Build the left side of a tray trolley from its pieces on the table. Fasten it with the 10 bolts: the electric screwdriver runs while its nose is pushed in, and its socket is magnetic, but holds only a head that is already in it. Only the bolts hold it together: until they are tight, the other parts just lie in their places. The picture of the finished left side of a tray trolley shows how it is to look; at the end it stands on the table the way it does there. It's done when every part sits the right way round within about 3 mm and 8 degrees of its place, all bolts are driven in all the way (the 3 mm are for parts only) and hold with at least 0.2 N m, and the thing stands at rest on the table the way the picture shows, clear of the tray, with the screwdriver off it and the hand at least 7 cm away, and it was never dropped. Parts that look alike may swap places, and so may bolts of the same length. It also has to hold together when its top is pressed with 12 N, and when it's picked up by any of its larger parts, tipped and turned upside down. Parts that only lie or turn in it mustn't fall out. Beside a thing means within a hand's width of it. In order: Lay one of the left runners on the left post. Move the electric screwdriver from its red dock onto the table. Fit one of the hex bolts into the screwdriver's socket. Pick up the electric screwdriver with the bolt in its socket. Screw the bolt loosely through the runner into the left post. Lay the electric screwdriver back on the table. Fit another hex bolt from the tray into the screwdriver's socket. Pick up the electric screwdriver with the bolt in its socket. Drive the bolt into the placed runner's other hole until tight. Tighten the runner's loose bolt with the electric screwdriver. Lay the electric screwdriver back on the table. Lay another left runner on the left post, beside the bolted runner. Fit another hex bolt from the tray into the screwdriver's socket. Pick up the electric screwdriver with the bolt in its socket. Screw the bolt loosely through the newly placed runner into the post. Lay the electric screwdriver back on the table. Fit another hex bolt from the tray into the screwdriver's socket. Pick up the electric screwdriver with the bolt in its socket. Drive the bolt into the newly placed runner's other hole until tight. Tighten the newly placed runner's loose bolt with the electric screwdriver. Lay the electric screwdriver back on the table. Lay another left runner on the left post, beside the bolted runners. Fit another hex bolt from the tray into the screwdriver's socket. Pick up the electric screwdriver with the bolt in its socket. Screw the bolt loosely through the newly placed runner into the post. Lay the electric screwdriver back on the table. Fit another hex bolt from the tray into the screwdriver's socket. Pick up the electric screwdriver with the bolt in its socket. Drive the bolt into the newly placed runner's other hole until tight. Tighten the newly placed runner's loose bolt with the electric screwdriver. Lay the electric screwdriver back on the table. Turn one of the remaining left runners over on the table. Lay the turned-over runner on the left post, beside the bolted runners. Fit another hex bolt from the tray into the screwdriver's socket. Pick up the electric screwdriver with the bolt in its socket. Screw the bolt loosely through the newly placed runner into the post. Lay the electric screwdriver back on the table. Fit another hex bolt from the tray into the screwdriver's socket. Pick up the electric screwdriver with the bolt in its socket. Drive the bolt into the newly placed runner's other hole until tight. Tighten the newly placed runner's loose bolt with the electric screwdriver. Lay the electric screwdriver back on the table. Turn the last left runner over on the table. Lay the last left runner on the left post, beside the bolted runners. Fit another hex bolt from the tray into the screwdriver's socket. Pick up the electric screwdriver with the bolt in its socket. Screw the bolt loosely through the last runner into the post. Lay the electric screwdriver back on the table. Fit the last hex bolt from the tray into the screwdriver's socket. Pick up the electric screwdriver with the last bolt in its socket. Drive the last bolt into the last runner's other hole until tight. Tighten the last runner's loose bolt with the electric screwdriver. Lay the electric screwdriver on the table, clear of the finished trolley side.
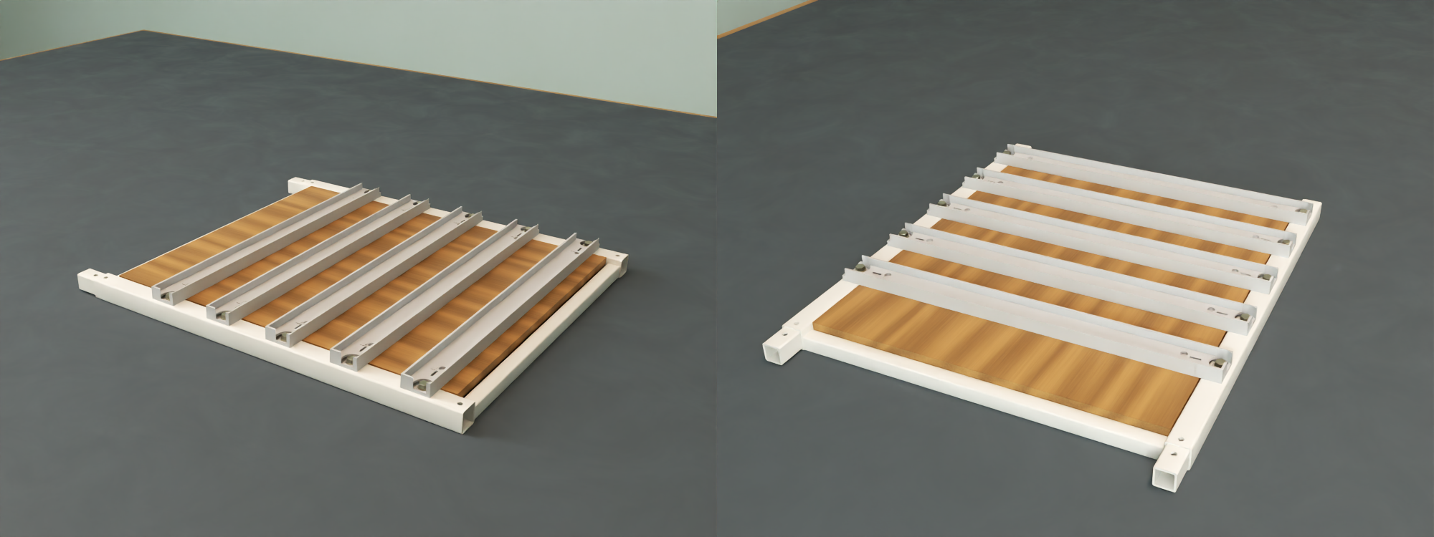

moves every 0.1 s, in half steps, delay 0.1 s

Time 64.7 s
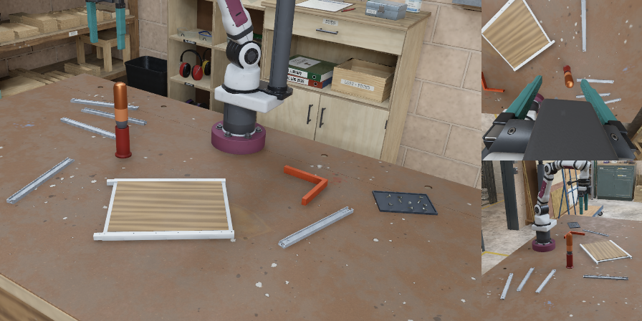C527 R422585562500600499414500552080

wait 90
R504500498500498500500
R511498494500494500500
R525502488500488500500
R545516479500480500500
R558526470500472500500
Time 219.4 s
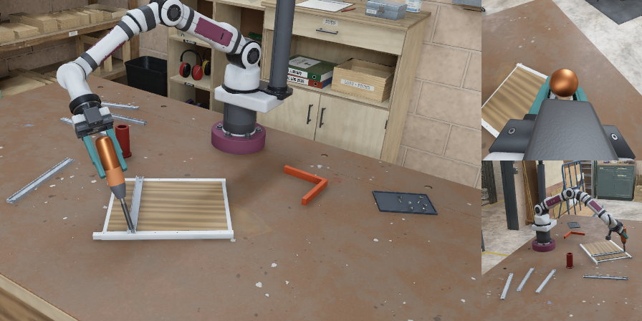C527 R440635491548563439415515449037

R497480506
R488474524502496507500
R476474546506492514500
R461478562509486522500
R457484572511482524500
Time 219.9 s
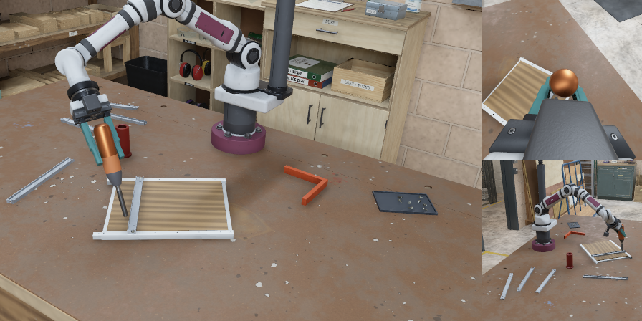C527 R435629499544570444417509445037

R480486580511482521500
R506490585511484518500
R526490587511482518500
R533490588510482515500
R537490586513482512500
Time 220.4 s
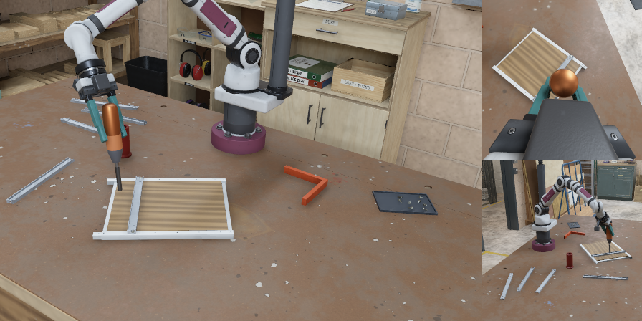C527 R436626522538582456425499434037

R538492585512482511500
R535494579510484507500
R528498570509488505500
R519510545507492504500
R509522522504494501500
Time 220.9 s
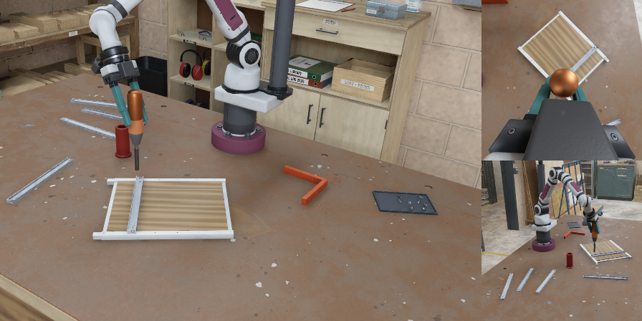C527 R444626540535588467433499426037

R503522508
R502512504
R500504503
hold
hold
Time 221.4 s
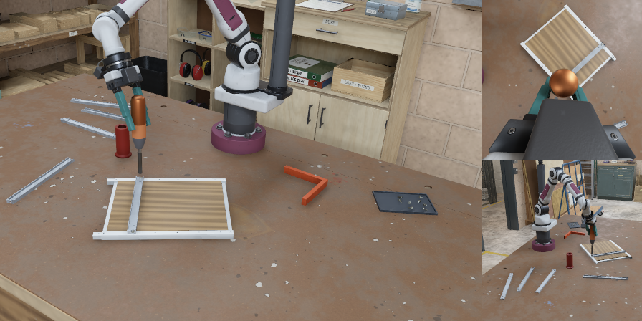C527 R445630541536588469434500425037

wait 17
R500502500
R500508500
R501510501
R501510501
R500510500
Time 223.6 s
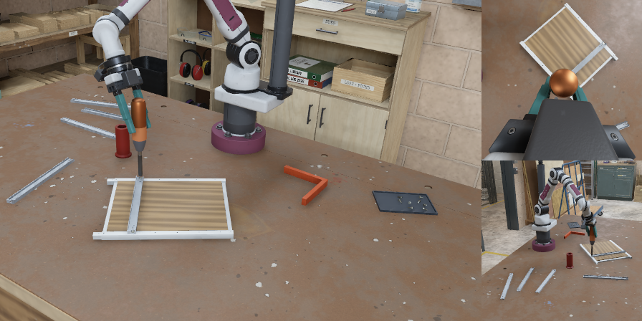C527 R445632542536588469434500425037

R499508499
R499504501
hold
hold
R499500499
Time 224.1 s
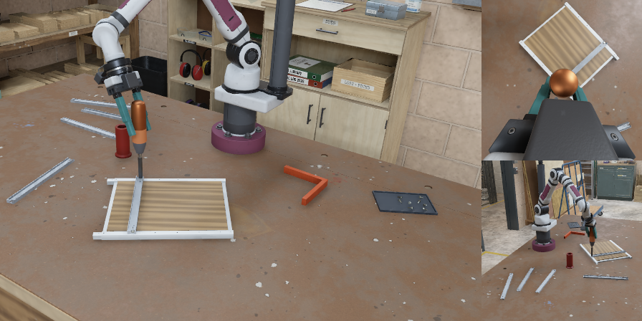C527 R445634542536588468434500425037

hold
R500498497
hold
R503500500
hold
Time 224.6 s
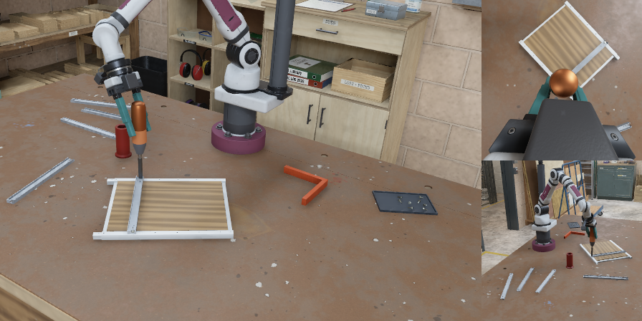C527 R445634541536588469434500425037

R503500503
R500500503
R499500504
R496500502
R496500502
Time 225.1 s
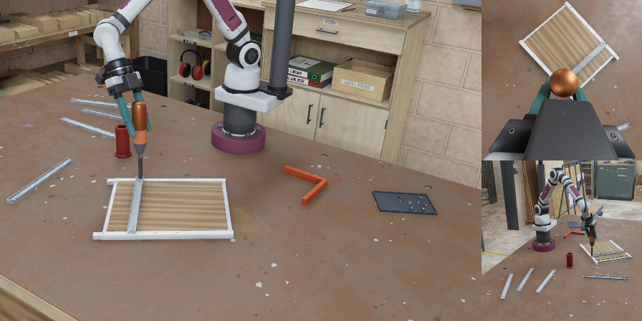C527 R445634542536588468434500425037

R496500499
R497500497
R498500496
R501500496
hold
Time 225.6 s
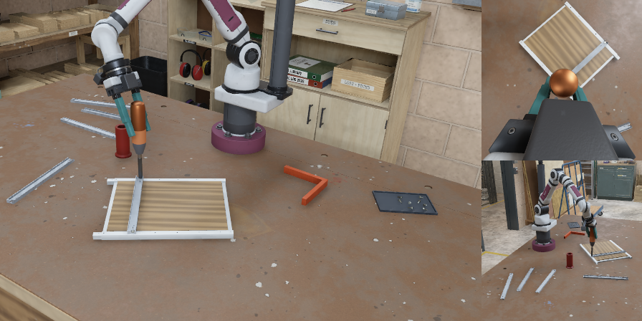C527 R445634541537588469434501425037

R504500498
R503500500
R504500501
R503500503
R502500504
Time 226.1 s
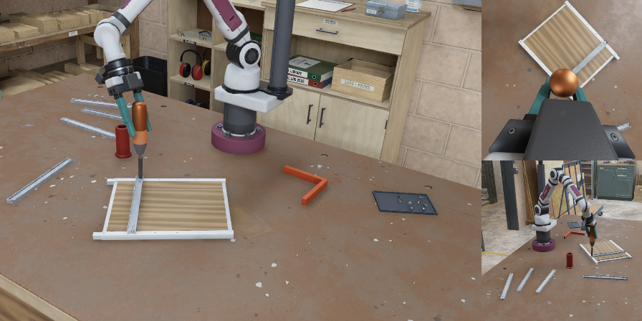C527 R445634541535588469434499425037

R497500503
hold
hold
R499500501
hold
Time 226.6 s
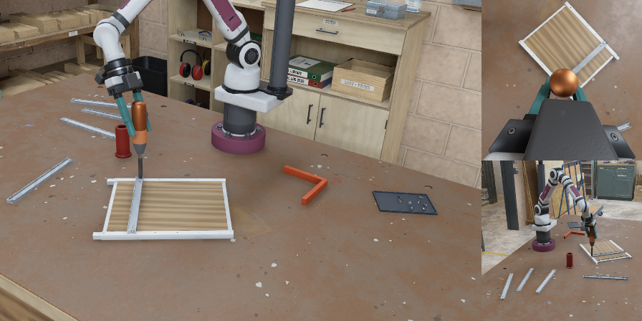C527 R445634542536588468434500425037

hold
hold
hold
hold
R500500500
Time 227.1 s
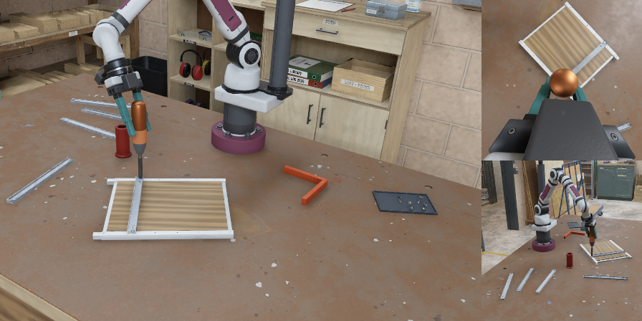C527 R445634542536588468434500425037

R501504499
hold
R501504499
R501506499
hold
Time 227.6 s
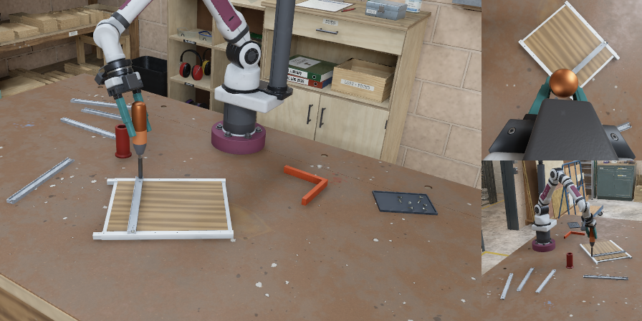C527 R445634541536588469434500425037

hold
R500504500
R500506500
hold
R501506499
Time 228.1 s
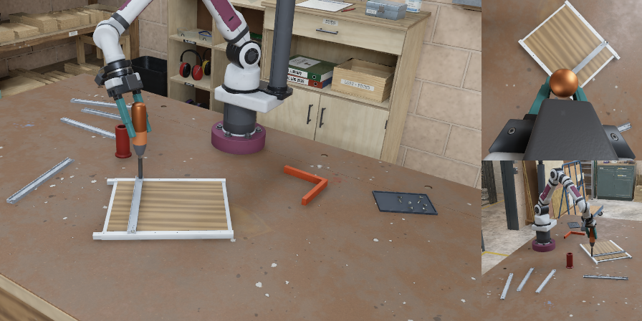C527 R445635541536588469434500425037

hold
R501506499
R500506500
hold
R501506499
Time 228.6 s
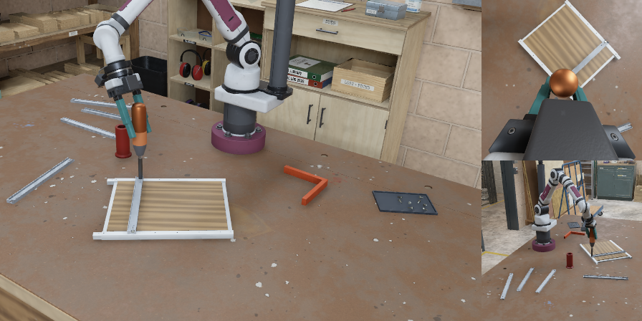C527 R445635541536588469434500425037

R501506499
hold
R500506500
R500508500
hold
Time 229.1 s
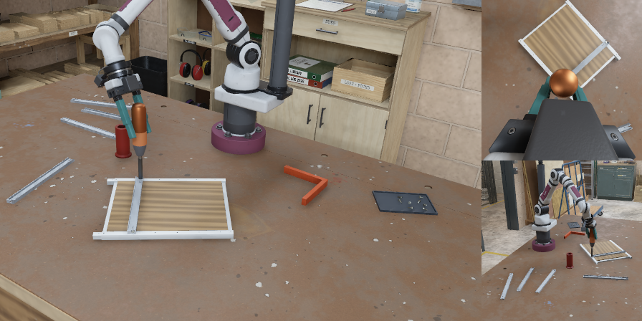C527 R445635541536588469434500425037

R501506499
hold
hold
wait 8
R500504500
R500496500
